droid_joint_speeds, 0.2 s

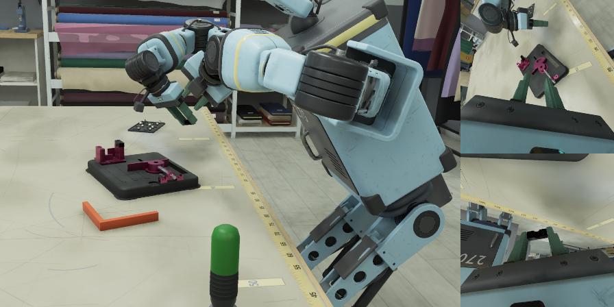R joints 134 38 -109 100 126 -105 23, 401 -226 131, -63 -15 -76, 51 -82 -25, 38. L joints 139 62 -94 135 -78 39 -56, 419 86 252, 24 -77 -59, -66 32 -68, 30. Torso joints 333. Base. Camera 554 1347 488, -17 -95 -28, -99 17 4

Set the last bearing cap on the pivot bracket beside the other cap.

[0.11, -0.50, -0.10, -0.61, 0.78, -0.03, 0.62, 0.74, 0.06, -0.20, -0.20, 0.07, -0.50, -0.65, 0.63, 0.70, -0.022, 0.000, 0.000, 0.00]
